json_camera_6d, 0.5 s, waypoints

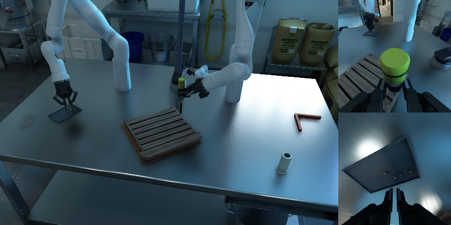R -532 -31 1447, 16 94 30, 91 -26 33, 8. L 69 -97 1305, -69 21 69, 52 -52 68, 31. Camera 914, 0 -79 -61
{"right": {"position": [-0.532, -0.031, 1.447], "rotation": [-0.388, -0.221, 0.895, 0.908, -0.257, 0.330], "gripper": 0.008}, "left": {"position": [0.069, -0.097, 1.305], "rotation": [-0.506, -0.824, -0.254, 0.516, -0.525, 0.677], "gripper": 0.031}}

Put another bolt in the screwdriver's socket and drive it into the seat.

{"right": {"position": [-0.532, -0.029, 1.453], "rotation": [-0.395, -0.219, 0.892, 0.905, -0.262, 0.336], "gripper": 0.008}, "left": {"position": [0.069, -0.097, 1.306], "rotation": [-0.505, -0.825, -0.254, 0.516, -0.525, 0.677], "gripper": 0.000}}
